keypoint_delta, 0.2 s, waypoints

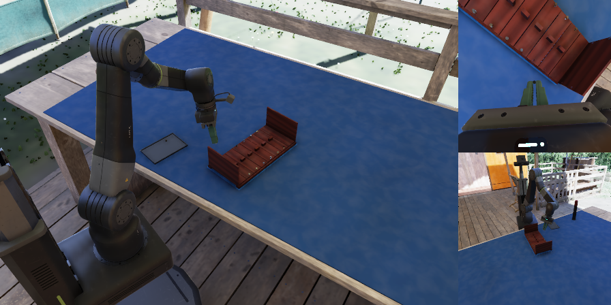R -66 892 1027, 17 96 -21, -2 -21 -98, 6. Base. Camera 958, -1 68 73, 100 2 0

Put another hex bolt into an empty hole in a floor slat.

R504501486541488508537495519 B500500500
